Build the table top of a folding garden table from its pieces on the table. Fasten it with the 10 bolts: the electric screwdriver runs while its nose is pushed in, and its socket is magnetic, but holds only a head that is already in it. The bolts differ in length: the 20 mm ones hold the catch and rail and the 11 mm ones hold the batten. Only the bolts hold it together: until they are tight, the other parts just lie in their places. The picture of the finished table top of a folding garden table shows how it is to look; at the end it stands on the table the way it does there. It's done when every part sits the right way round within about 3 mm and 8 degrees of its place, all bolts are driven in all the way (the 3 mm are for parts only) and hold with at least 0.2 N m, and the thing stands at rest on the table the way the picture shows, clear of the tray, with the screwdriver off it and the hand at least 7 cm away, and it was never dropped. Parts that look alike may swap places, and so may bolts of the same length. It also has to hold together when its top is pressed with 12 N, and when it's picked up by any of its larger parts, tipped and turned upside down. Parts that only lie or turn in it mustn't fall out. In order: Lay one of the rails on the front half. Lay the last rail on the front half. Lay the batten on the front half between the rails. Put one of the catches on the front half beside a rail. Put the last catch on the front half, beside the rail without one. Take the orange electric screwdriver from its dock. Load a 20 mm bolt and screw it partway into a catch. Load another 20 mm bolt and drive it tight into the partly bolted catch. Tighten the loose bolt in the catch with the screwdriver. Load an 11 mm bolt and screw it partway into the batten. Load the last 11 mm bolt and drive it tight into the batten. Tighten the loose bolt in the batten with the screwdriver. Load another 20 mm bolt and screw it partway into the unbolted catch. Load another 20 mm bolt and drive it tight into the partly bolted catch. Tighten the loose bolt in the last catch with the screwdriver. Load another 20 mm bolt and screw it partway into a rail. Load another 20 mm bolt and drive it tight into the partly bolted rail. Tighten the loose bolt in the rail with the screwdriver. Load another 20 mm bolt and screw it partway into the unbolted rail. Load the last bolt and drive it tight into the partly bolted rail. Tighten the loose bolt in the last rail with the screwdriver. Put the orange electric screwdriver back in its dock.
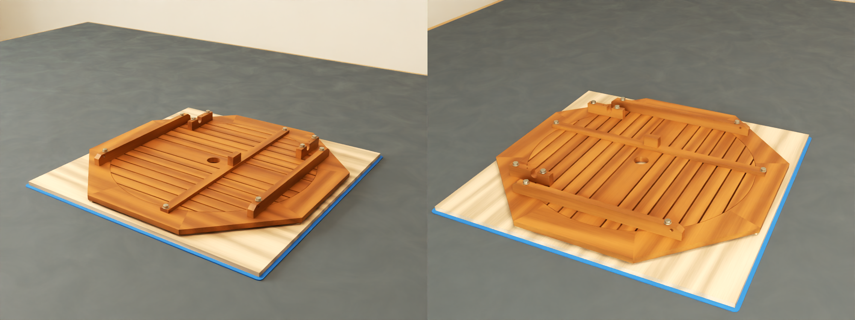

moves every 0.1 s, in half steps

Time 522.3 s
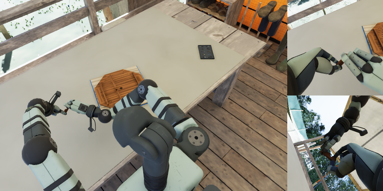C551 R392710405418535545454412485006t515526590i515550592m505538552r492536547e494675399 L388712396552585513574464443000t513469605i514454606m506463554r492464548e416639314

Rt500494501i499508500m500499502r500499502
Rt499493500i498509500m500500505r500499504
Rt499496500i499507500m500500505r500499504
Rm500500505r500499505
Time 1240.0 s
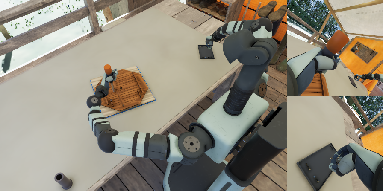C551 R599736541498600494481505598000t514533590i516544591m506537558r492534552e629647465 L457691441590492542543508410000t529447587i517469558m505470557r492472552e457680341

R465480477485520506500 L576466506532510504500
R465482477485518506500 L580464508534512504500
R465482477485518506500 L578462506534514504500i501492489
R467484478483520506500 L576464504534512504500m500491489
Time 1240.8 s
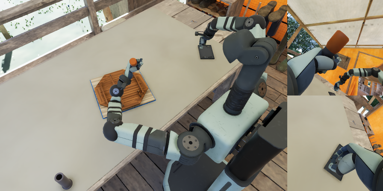C551 R583729532484595474508528596000t515532591i516544591m506537558r492534552e619642465 L490675444597481518526554420000t529447587i517469558m505470557r492472552e460684355

R467482478485518504500 L578462506534512504500r500490493e519524553
R469482478483520506500e475500503 L578464508534512504500m500491490e522532551
R467480476483520506500 L576464508534512504500
R467478476485518506500 L572464505534512504500e531522556
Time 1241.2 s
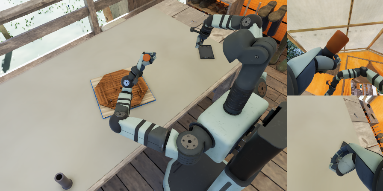C551 R574724526475590465522541589000t515532590i516544591m506537558r492534552e615641464 L509667445598481503516576437000t529447587i517469558m505470558r492472552e464688366

R469484474485518506500 L566474504528510504500
R467482476485518506500 L554476505522508503500e527522542
R465484475485518506500 L538482503516506502500
R463482475485520506500 L522486501510504501500
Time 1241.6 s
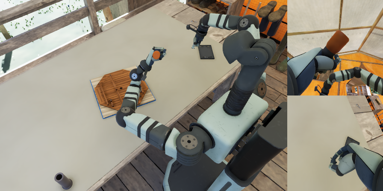C551 R566721522465584459531552580000t515532590i516544591m506537558r492534552e611642464 L519663447598482495512584448000t529447587i517469558m505470558r493472552e469693375

R463480475485520506500 L512490498506502501500
R465482473483518506500
R467484474483518506500
R465482477485518504500 Lm499491490
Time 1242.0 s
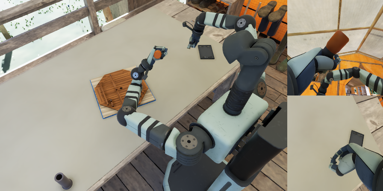C551 R559718517457578455539561569000t515532590i516544591m506537558r492534552e608642464 L520662447598482494512585449000t529447587i517469558m505470558r493472552e471693376

R465482477485520504500 Lr499490492
R465482475485520506500
R469484474485518506500
R469482474485518506500
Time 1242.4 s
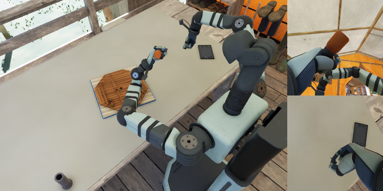C551 R551714512447571454545570556000t515532590i516544591m506537558r492534552e605642464 L520663447598482494512585449000t529447587i517469558m504470558r492472552e471693376

R467482474485518506500 Lm500491490
R465484475485520506500t499501500
R465484475485520506500 Lm501491490
R467484476485518506500
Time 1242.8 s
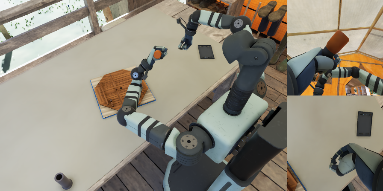C551 R543711508438564455549577540000t514532591i516544591m506537558r492534552e603643464 L520663447598482494512585449000t529447587i517469558m504470558r492472552e471692376

R467484474485518506500
R467482472485518506500
R465482471483520506500i500499500 Lr499490493
R465484473483520506500
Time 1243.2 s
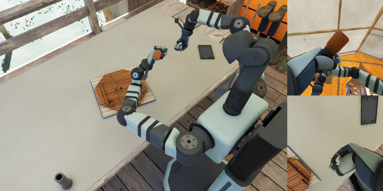C551 R535707502427554458550584521000t514532591i516544591m506537558r492534552e603644465 L520662447598482494512585449000t529447587i517469558m505470558r492472552e471692376

R465484475485518506500
R467482476485518506500
R467482474485520506500
R467482472485520506500
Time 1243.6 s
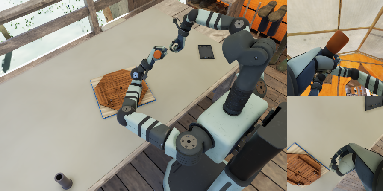C551 R527703497419546463548587504000t514532591i516544591m506537558r492534552e603646466 L520663447598482494512585449000t529447587i517469558m505470558r492472552e471692376

R465482471485518506500
R465484473485518508500
R467486476485518506500t501502499
R469484474485518506500
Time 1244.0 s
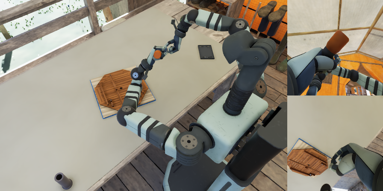C551 R520700493414540469544589490000t514533591i516544591m506537558r492534552e604648468 L520663447598482494512585449000t529447587i517469558m505470558r492472552e471692376

R467482472485520506500
R465482473485520506500
R465484473485518506500
R469486474485516506500
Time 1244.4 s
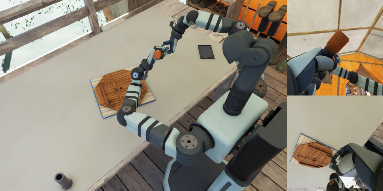C551 R511696487408532479537589472000t515533591i516544592m506537558r492534552e604652470 L520663447598482494512585449000t529447587i517469558m505470558r492472552e471692376

R477488479489514505500
R484490486494510503500
R493494491 Lm500491489
hold
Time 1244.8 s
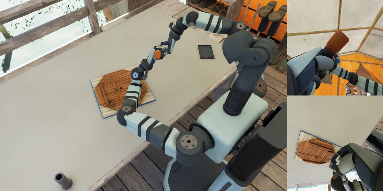C551 R508694485406529483533588466000t515533591i516544592m506537558r492534552e604654471 L520663447598482494512585449000t529447587i517469558m505470558r492472552e471692376

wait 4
Ri500498499
hold
hold
Rt500501499
hold
hold
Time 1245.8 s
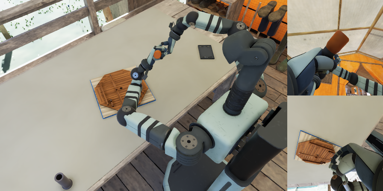C551 R508695485406529483534588466000t515533591i516544592m506537558r492534552e605654471 L520663447598482494512585449000t529447587i517469558m505470557r492472552e471692376

hold
hold
hold
hold
hold
hold
hold
hold
hold
hold
hold
hold
Lm499491490
hold
hold
Lm500491490
hold
hold
hold
Lm501491490
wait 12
Lm500491490
hold
hold
hold
hold
hold
hold
hold
hold
hold
Lr499490492
hold
Li501492490
hold
hold
hold
hold
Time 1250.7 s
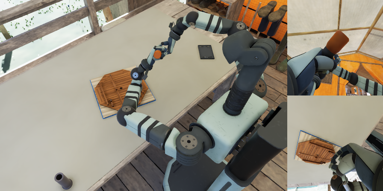C551 R508695485406529483534588466000t515532590i516544591m506537558r492534552e605654471 L520663447598482494512585449000t529447587i516469559m505470558r492472552e471692376

L504500497502496502500
L508502499500492502500
L516506500500486500500
L524508503500478500500
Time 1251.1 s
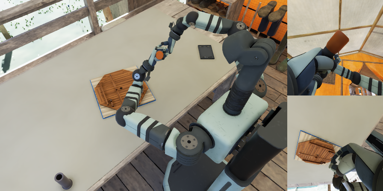C551 R508695485406529483534588466000t515532590i516544591m506537558r492534552e605654471 L521664448598482500515585450000t529447587i516469559m505470558r492472552e469691375

L532512504500472502500m499491489
L535516507498468502500i502492489
L537518509498466502500
L535520513498470502500
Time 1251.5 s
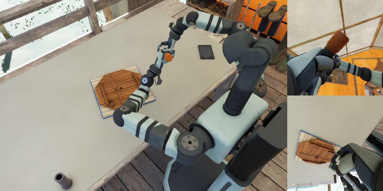C551 R508695485406529483534588466000t515532590i516544591m506537558r492534552e605654471 L529668451595483525528584454000t529447587i517469558m504470557r492472552e468687372

R500498498 L522520517500478502500m500491490
L511520522500486502500
L501514520m501491490
L496508516500498500500i501492489
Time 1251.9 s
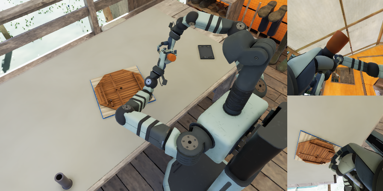C551 R508695485406529483534588466000t515532590i516544591m506537558r492534552e604654471 L531672456593483534531584456000t529447587i517469558m504470557r492472552e469689375

R501498496 L497502506r500490493
hold
hold
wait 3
Lr499490493
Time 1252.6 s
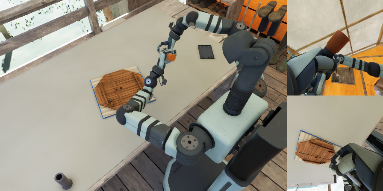C551 R508695485406529483534588466000t515532590i516544591m506537558r492534552e604654471 L531672457593483534532584456000t529447587i517469558m505470558r493472552e470690376

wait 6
Lr499491492
hold
hold
Li501493488
hold
hold
Lm500490492
hold
hold
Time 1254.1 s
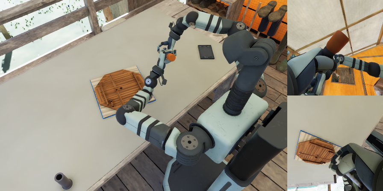C551 R508695485406529483534588466000t515532590i516544591m506537558r492534552e604654471 L531672457593483534532584456000t529447587i517469558m505470557r492472552e470690376

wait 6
Lr499491492
hold
hold
hold
hold
Lm500490492
hold
hold
hold
hold
Li502493488
hold
hold
hold
hold
hold
Li501493488
hold
hold
Lm500490493
Lr500491491
hold
hold
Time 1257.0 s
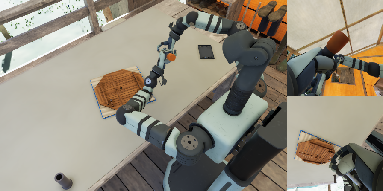C551 R508695485406529483534588466000t515532590i516544591m506537558r492534552e604654471 L531672457593483534532584456000t529447587i517469558m505469558r492472552e470690376

hold
Lm500491491
Lr499490492
R501496496500500498500
R501494494501498496500
R501492492501498494500
R501492492503498494500 Lm500491490
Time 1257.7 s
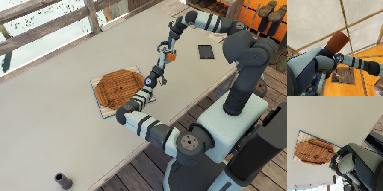C551 R508694485407532482536587466000t515532590i516544591m506537558r492534552e603652470 L531672457593483534532584456000t529447587i517469558m505469558r492472552e470690376

Lr499490493
hold
R502498496 L502498498
R503498494
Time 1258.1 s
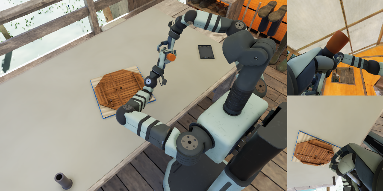C551 R508694484407533482538587468000t515532590i516544591m506537558r492534552e602651469 L531672457593483534532584456000t529447587i517469558m504470558r492472552e470690376

hold
hold
R499496496
R499498494 Lm500491490
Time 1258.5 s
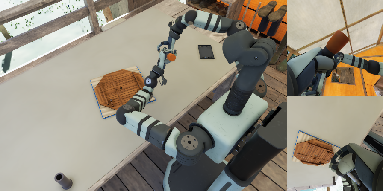C551 R508693484407533482538587468000t515532590i516544591m506537558r492534552e602651469 L531672457593483534532584456000t529447587i517469558m504470558r492472552e470690376

R501498494
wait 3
Li501492489
hold
Lm500491489
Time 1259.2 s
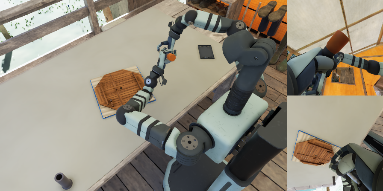C551 R508693484407533482538587468000t515532590i516544592m506537558r492534552e603651469 L531672457593483534532584456000t529447587i517469558m504470558r492472552e470690376

hold
hold
hold
hold
hold
Lr500490493
hold
hold
hold
hold
hold
Lm501491490
Lr499490493
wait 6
Lm500491489
hold
hold
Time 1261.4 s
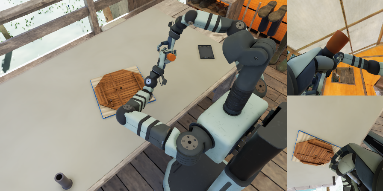C551 R508693484407533482538587468000t515532590i516544591m506537558r492534552e603651469 L531672457593483534532584456000t529447587i517469558m505470558r492472552e470690376

hold
hold
Lr498491492
hold
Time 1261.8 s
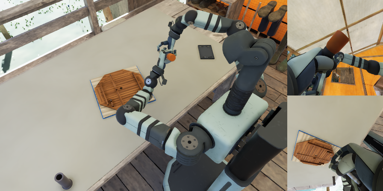C551 R508693484407533482538587468000t515532590i516544591m506537558r492534552e603651469 L531672457593483534532584456000t529447587i517469558m505470556r492472552e470690376

Lm500490491
hold
hold
Lr500490492
Lm500490492
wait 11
Li502493488
Lm499490492
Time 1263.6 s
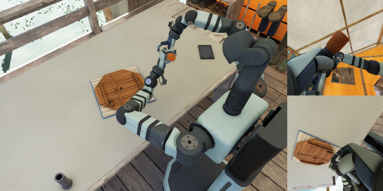C551 R508693484407533482538587468000t515532590i516544592m506537558r492534552e603651469 L531672457593483534532584456000t529447587i517469559m505470557r492472552e470690376

hold
hold
Lm500490492
R500500500 Li501493488
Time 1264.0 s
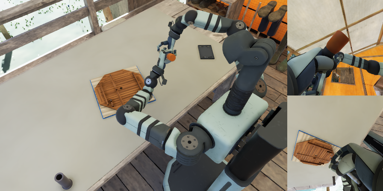C551 R508693484407533482538587468000t515532590i516544592m506537558r492534552e603651469 L531672457593483534532584456000t529447587i517469559m504470557r492472552e470690376

R499502504
hold
Lm501490492
R500498498
hold
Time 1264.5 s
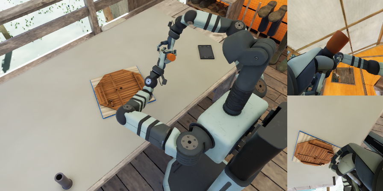C551 R508694485407533482538587468000t515532590i516544592m506537558r492534552e602651469 L531672457593483534532584456000t529447587i517469559m505470557r492472552e470690376

hold
hold
hold
R501498496
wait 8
Lm499490493
hold
hold
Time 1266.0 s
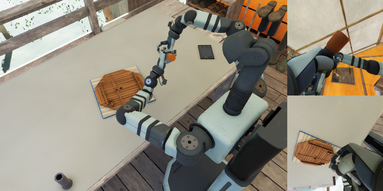C551 R508694485407533482538587468000t515532590i516544592m506537558r492534552e602651469 L531672457593483534532584456000t529447587i517469558m505469558r492472552e470690376

hold
Lm500491491
hold
Lm501491491
hold
Lm501491490
Lm500491490
hold
hold
hold
hold
Lm500491490
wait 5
Lm500491489
hold
hold
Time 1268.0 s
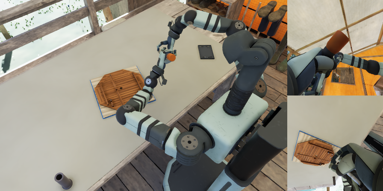C551 R508694485407533482538587468000t515532590i516544592m506537558r492534552e602651469 L531672457593483534532584456000t529447587i517469558m504470557r492472552e470690376

hold
hold
hold
Li501492488
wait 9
Li501492489
hold
R503498494500502502500
R503498492
R503498492500502502500
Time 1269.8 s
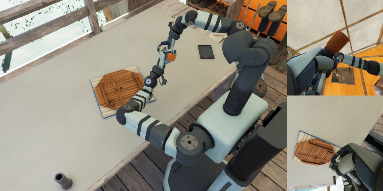C551 R508694484407532483537587467000t515532590i516544592m506537558r492534552e603652470 L531672457593483534532584456000t529447587i516469558m504470557r492472552e470690376

R503498494
hold
R502498496
hold
R501496494
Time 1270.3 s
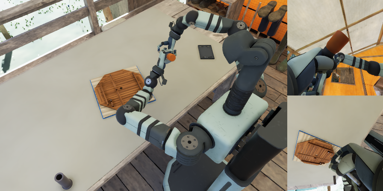C551 R509693484407532483536587467000t515532590i516544592m506537558r492534552e604652470 L531672457593483534532584456000t529447587i516469558m504470557r492472552e470690376

Lr500490493
hold
R502498496
Lr499490493
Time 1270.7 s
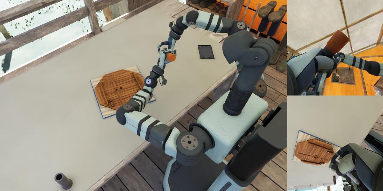C551 R509693484407532483536587467000t515532590i516544592m506537558r492534552e604652470 L531672457593483534532584456000t529447587i516469558m504470558r493472552e470690376

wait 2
Li502492489
hold
Lm501491489
hold
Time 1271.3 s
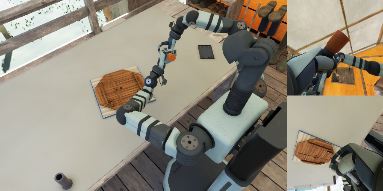C551 R509693484407532483536587467000t515532590i516544592m506537558r492534552e604652470 L531672457593483534532584456000t529447587i517469558m505470558r492472552e470690376

hold
hold
Lm500491490
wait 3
Lm500490491
hold
Li501493488
Lm500490492
hold
Lr499491492
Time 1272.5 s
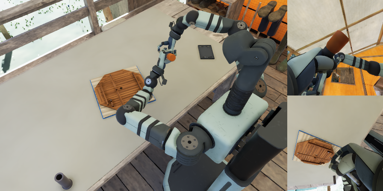C551 R509693484407532483536587467000t515532590i516544592m506537558r492534552e604652470 L531672457593483534532584456000t529447587i517469559m505470557r492472553e470690376

hold
hold
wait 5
Lm499490492
hold
